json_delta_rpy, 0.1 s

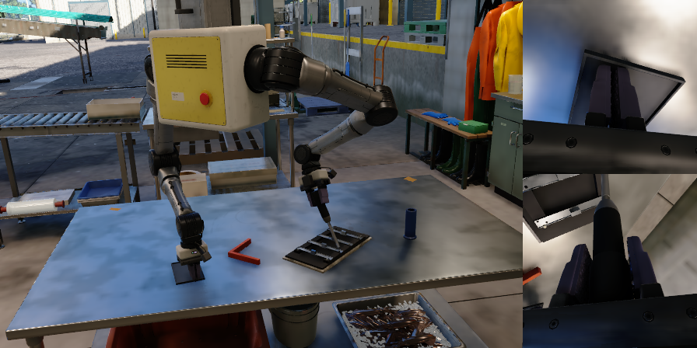R 316 -172 198, -26 -43 -86, 4 -90 43, 34. L -56 89 16, -3 -5 -100, -88 48 0, 4. Base. Camera -1052 -995 819, 75 59 -31, 60 -80 -5

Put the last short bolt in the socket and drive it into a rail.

{"right": {"grip": 0.00}, "left": {"grip": 0.02}}
